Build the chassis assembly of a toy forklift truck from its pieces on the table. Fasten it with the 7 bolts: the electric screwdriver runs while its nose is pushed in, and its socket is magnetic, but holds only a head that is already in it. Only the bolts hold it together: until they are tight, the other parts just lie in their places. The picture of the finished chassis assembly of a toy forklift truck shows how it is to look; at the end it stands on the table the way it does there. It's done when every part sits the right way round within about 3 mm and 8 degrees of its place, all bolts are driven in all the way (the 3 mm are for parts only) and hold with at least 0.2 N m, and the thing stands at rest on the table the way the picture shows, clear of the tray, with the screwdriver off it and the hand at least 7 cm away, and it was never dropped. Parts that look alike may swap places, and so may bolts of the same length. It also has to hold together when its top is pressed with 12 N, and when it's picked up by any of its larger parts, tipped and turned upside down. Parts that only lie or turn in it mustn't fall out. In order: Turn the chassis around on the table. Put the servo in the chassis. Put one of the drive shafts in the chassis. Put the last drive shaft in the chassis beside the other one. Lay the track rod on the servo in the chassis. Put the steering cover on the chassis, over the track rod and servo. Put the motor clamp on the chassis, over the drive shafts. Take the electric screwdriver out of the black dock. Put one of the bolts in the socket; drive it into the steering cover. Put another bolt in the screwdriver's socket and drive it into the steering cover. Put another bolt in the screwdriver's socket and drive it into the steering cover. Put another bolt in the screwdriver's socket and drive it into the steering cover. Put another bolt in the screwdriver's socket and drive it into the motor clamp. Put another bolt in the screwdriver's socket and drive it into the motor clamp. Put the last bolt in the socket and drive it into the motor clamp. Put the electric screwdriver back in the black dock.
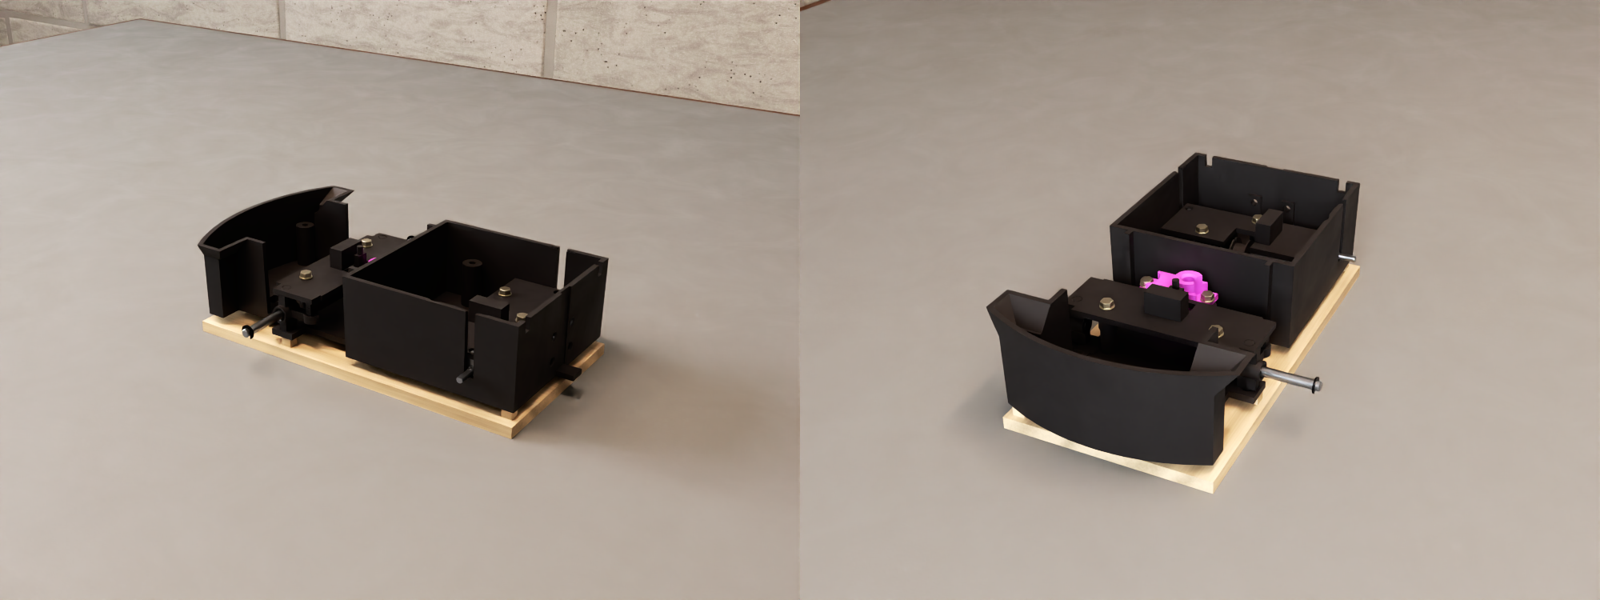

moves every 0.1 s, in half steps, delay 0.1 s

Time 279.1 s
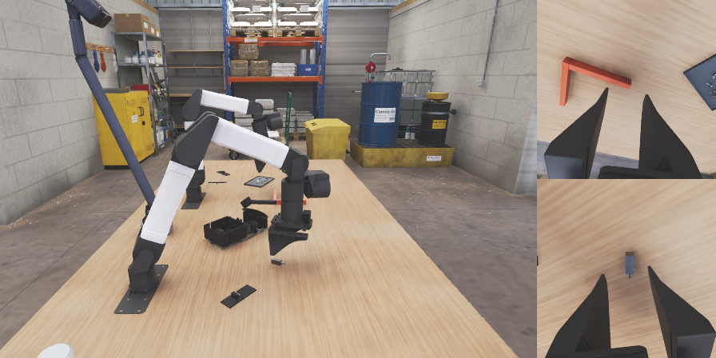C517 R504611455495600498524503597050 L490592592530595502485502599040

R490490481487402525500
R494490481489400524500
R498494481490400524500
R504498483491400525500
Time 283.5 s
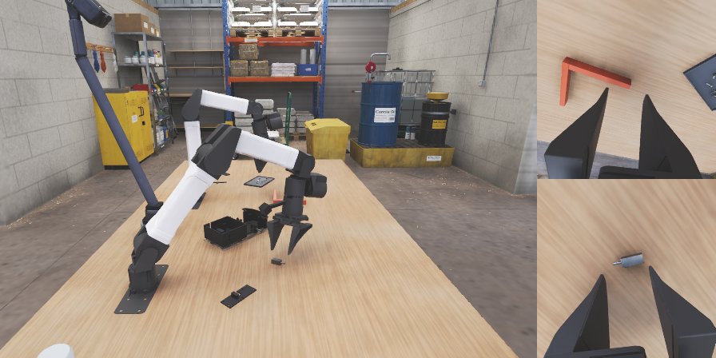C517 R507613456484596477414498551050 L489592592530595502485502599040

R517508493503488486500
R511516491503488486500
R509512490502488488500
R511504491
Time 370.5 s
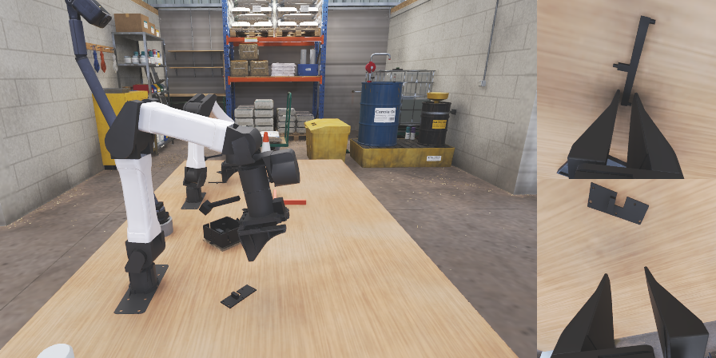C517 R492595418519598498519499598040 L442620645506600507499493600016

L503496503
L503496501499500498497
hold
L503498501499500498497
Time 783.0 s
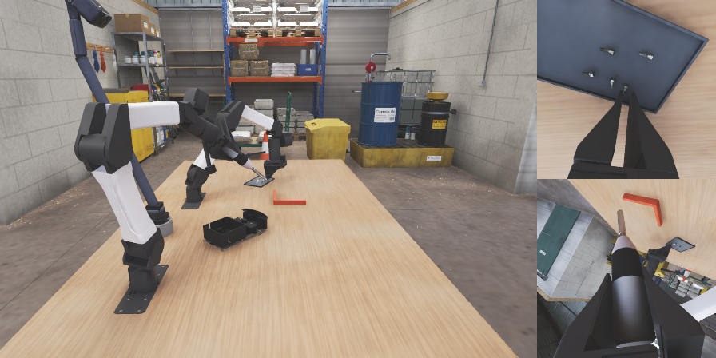C517 R476560509555551566420555524036 L497618648514599502532494595010

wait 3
L505514502500502500500
L512500503499502494500
L517496504501500491500
L519496503500500489500
L520496502
L520498500500502489500
L513498499499502494500
L506496498501500497500
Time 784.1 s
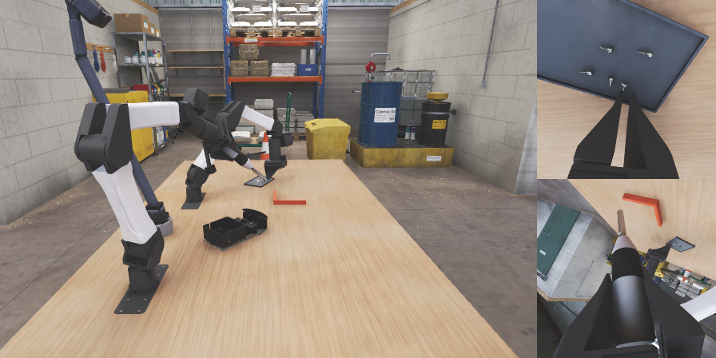C517 R476560509555551566420555524036 L498618649515599502531493595010

L501496497
L501496497502500499500
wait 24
L501498497500500500500
L499510498498500501500
L498522496495500504500
L498526494
L498530494494500507500
L498532494
L498532494
hold
L498522496495500504500
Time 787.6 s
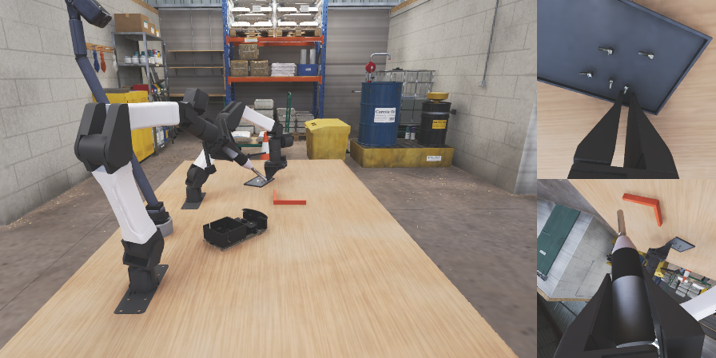C517 R476560509555551566420555524036 L497620648514599501532494595010

hold
hold
hold
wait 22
L501516497497500503497
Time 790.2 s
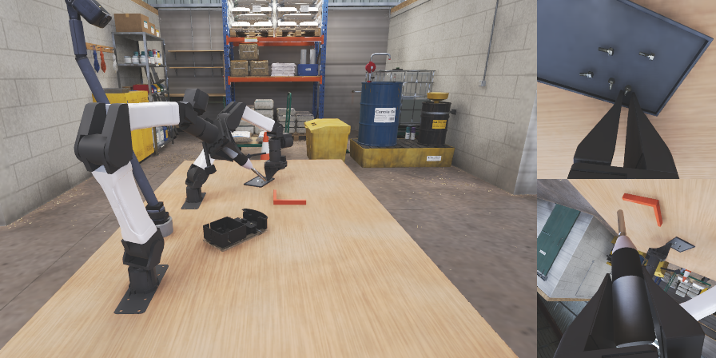C517 R476560509555551566420555524036 L497620648514599501531494595010

L504502498500500500500
L504496498499500498497
hold
hold
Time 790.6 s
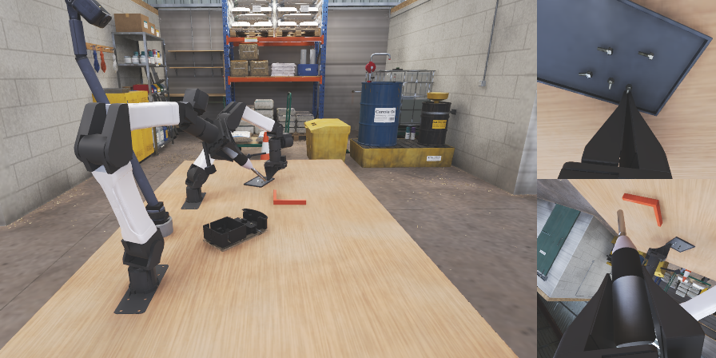C517 R476560509555551566420555524036 L497620649514599502532494595001

hold
hold
L504498498500500500505
hold
hold
L502498499
hold
R513424510
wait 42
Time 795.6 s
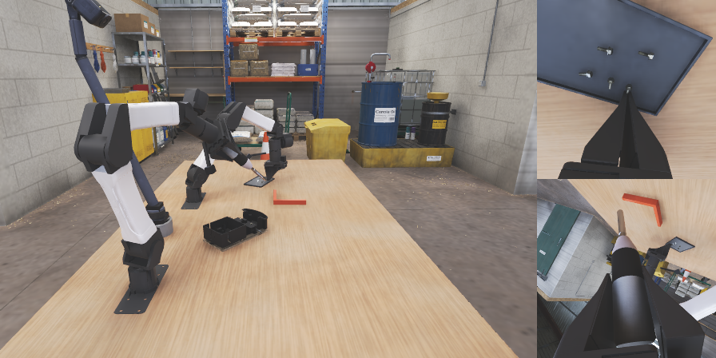C517 R476560509555551566420555524036 L498620648514599502532494595002

L503486492498496496500
L505466485495492493500
L511450469490486491500
L520438450486480488500
L535426429480476484500
L551420405476472480500
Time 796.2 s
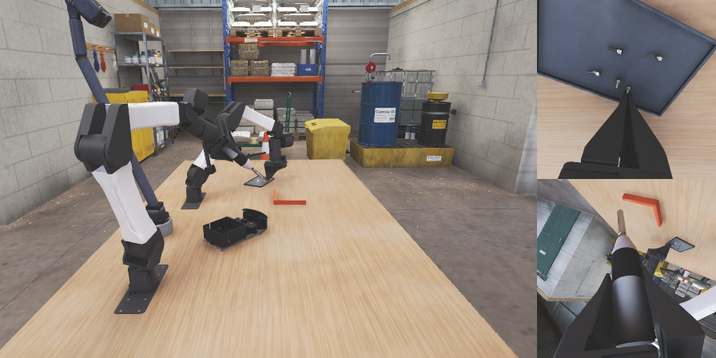C517 R476560509555551566420555524036 L497618646514599499527498596002

L560422381472470479500
L565428366468466481500
L556438355461464486500
L544450347458464494500
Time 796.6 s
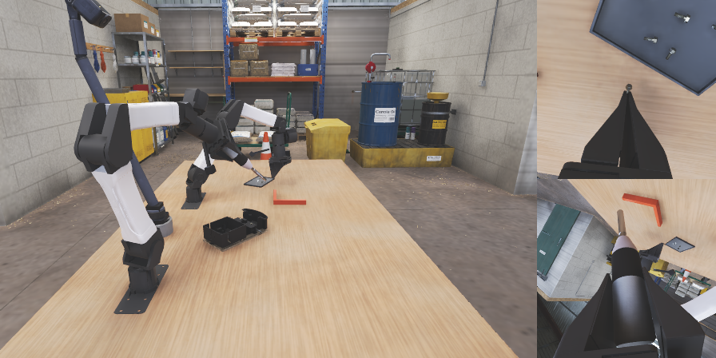C517 R476560509555551566420555524036 L505612631520597490516507598002

L534452344455462497500
L531448343454462500500
L529446344455462502500
L525444344454462504500
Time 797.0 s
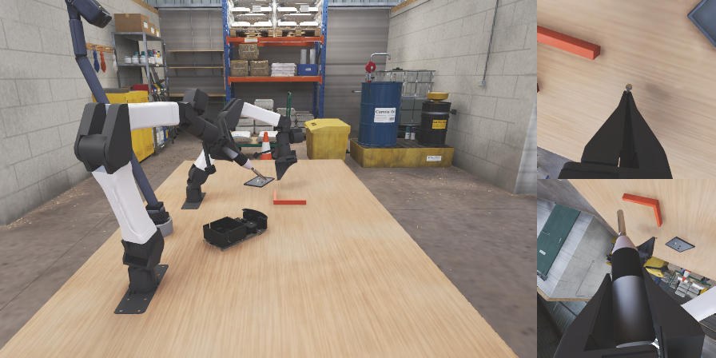C517 R476560509555551566420555524036 L511609611523594476503524597002

L516444343452464510500
L505446344451464512500
L503444344452466514500
L508442345451468512500
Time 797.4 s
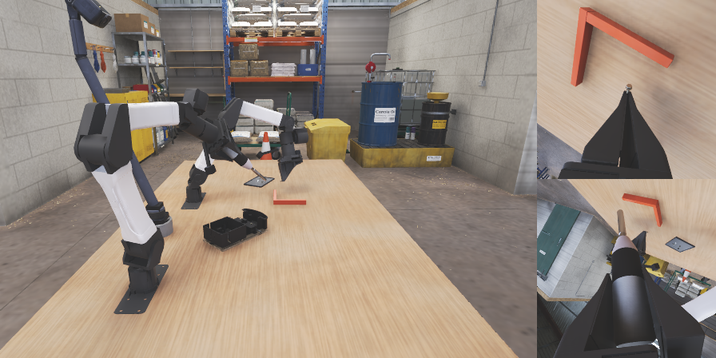C517 R476560509555551566420555524036 L515604591524589462489541590002

L513440347452468514500
L509438346452468516500
L501438350452470520500
L494434353452470525500
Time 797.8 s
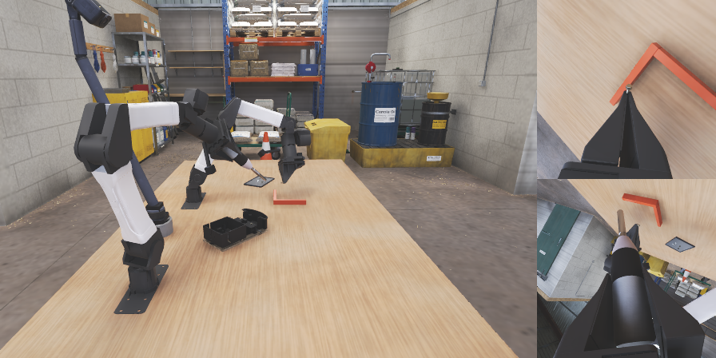C517 R476560509555551566420555524036 L515599568520582447472557577002

L489432357452472529500
L484430361451474534500
L476432362451476538500
L469434361453478542500
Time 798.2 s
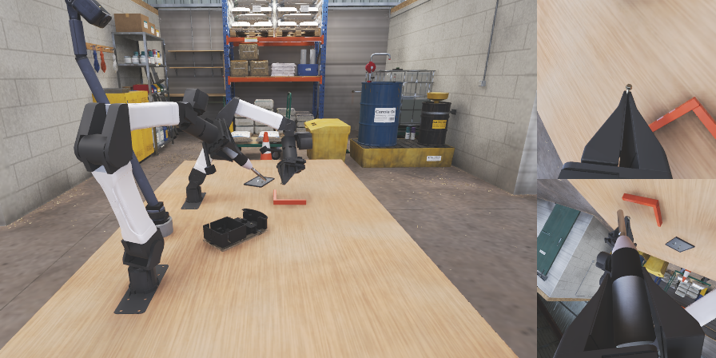C517 R476560509555551566420555524036 L513594551514575435457564564002

L462438369458482544500
L455442378463486542500
L453444400471492534500
L453444424478494525500
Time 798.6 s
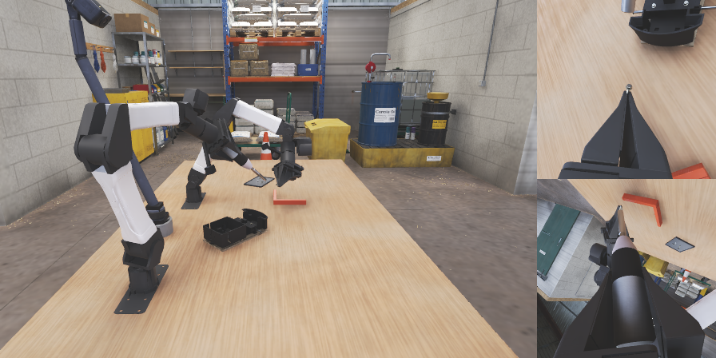C517 R476560509555551566420555524036 L507590533503565424439561550002

L458446448
L468450466488496503500
L478456479490498498500
L487466486
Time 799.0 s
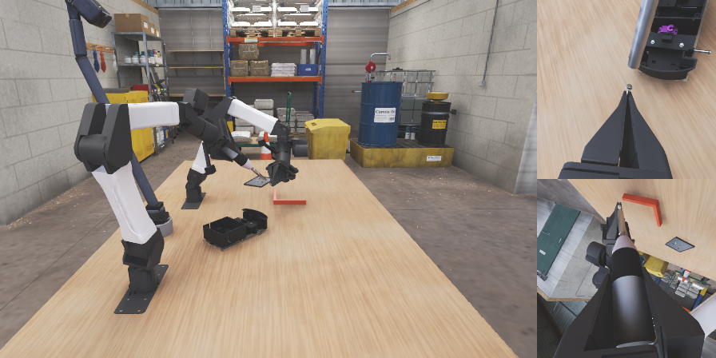C517 R476560509555551566420555524036 L501586525498562421432557546002

hold
hold
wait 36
L492482491
L485484491496500495500
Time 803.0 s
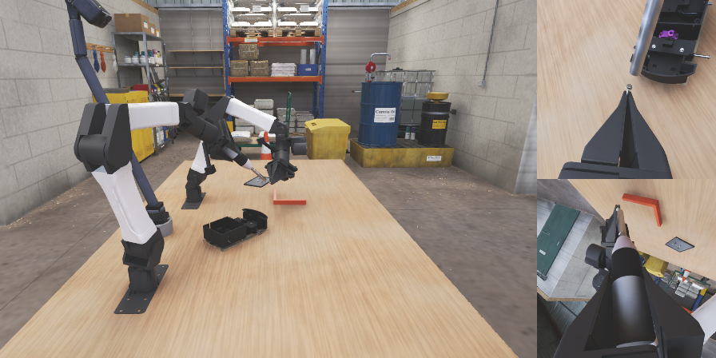C517 R476560509555551566420555524036 L500585525498561421432558546002

L483484490
L477480488
L482476488
L487476490495500493500
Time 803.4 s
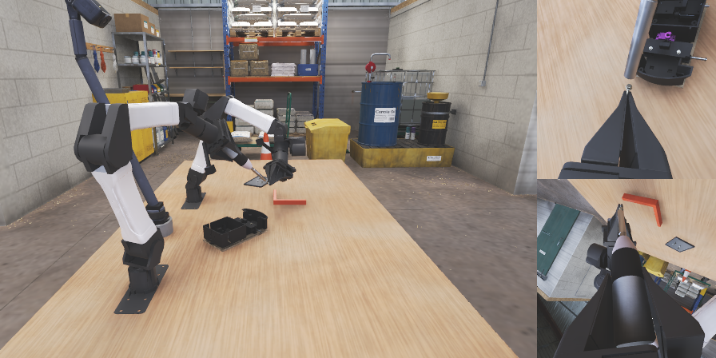C517 R476560509555551566420555524036 L499585524498561421432557546002

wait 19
L495484493494502496500
R514428512523502484500 L495484493492502497500
R514432513522502486500 L497484493491502499500
L497482493
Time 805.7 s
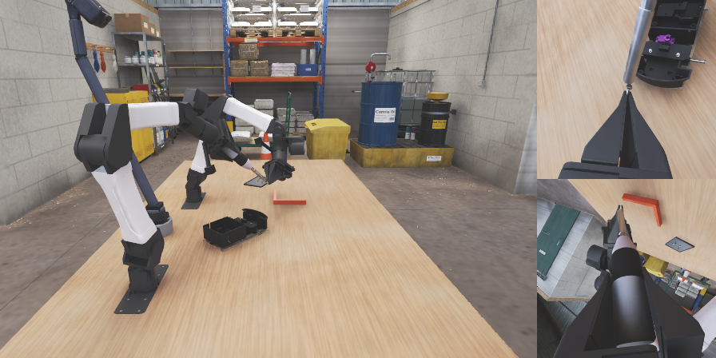C517 R476560509555551566420555524036 L498584524498561420432558545002

R514434512 L496480491489502500500
R514438512521502487500 L493478490487504501500
R513444510519504488500 L488474488487504501500
R515448509 L486472488486504504500
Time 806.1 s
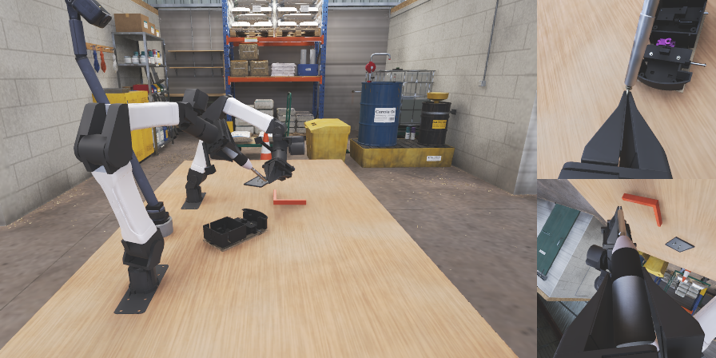C517 R476560509555551566420555524036 L498583524498559419432558544002

L485472489488504503500
R517438515522504486500 L485474489
R519428520528502484500
R518424523530502483500 L484476487
R519420524532504484500
R522420521536510487500
R524420520542516491500
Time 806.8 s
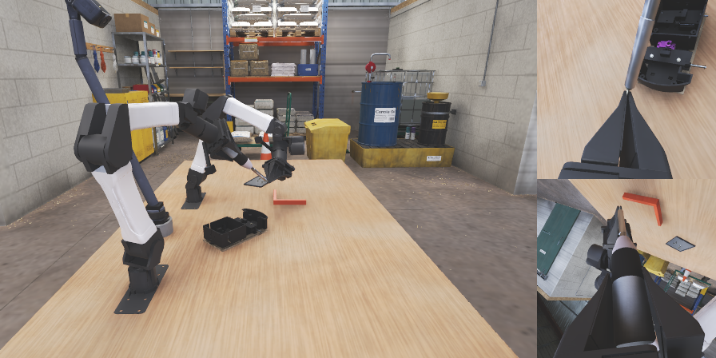C517 R476560509555551566420555525036 L498583523497558418432559544002

R524420520549524497500
R524420520555530501500
R524418520559534505500
R523420518562538508500
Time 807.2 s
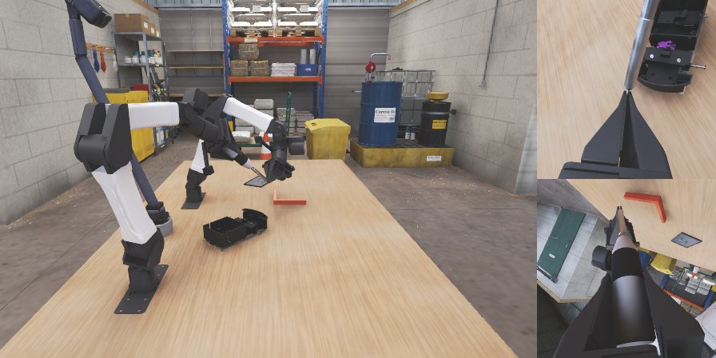C517 R476560509558549565420549535036 L497583523497558418432559544002

R522426517561540511500 L485478489491504504500
R523430514561542511500
R523430514562542513500
R523430514562542513500
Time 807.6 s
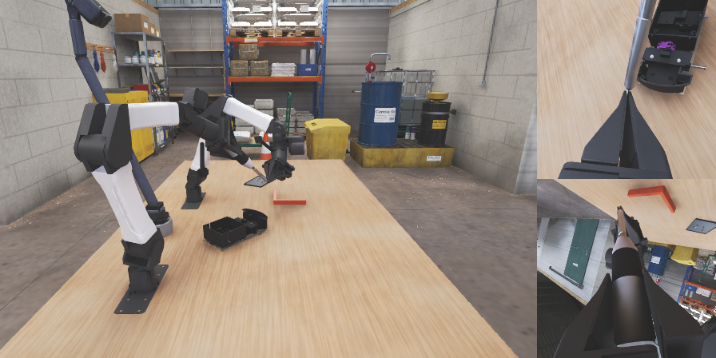C517 R477559509563547562422537551036 L497583523497557418432559544002

R523432514564544512500
R520436511562544513500
R518446506556544515500
R518452501553544517500
